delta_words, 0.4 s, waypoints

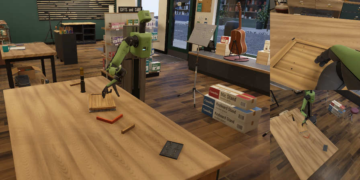R -182 691 1750, 11 89 -44, -97 0 -23, 96, tips 15 -13 122, 24 106 124, 6 106 125, -10 41 65. Base. Camera 750, 0 34 94, 100 -1 0

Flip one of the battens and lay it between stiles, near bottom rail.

R up 34 cw 1 tipleft 1t500500500i500500500m500500500r500500499 B500500500
